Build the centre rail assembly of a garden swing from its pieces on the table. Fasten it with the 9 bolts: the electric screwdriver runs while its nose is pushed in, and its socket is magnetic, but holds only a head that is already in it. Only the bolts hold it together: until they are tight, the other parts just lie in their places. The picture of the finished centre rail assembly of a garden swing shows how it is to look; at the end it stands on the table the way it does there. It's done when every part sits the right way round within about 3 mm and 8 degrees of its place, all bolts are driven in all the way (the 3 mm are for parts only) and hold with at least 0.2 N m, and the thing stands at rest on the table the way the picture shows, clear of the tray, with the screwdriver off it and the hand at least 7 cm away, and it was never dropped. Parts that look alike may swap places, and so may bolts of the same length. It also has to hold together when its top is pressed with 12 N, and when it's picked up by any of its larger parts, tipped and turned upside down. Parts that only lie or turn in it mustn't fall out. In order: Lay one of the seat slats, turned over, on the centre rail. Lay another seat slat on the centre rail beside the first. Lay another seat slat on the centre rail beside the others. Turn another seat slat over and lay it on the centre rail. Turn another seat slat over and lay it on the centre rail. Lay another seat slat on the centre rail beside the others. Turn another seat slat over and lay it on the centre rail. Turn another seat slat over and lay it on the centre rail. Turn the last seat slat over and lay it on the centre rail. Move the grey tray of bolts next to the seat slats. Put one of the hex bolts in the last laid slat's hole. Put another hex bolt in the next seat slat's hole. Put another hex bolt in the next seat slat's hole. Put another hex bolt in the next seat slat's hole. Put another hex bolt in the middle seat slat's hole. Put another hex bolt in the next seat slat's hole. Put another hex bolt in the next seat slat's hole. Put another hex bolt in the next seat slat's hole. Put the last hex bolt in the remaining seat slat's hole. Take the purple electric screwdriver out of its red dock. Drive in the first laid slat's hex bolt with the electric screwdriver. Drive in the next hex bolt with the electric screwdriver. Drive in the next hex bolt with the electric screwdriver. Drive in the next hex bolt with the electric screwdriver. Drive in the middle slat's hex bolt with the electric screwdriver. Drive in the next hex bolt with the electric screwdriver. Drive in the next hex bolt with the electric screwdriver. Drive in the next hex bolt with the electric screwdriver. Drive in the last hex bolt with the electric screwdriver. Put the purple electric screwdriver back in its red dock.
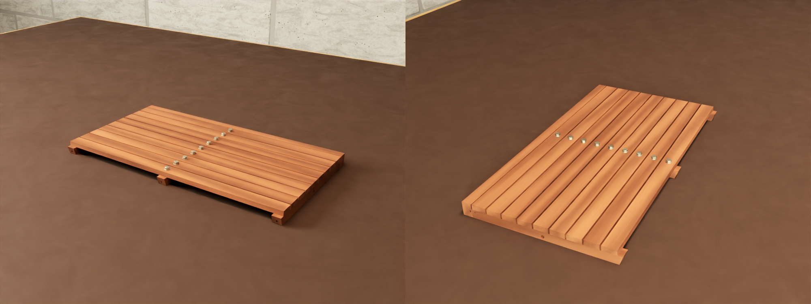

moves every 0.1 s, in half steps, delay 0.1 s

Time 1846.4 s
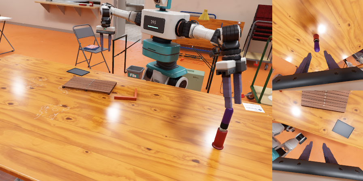C526 R446603619502600501401502516044e437535694 L601593416518594471582502558056e609544504

done
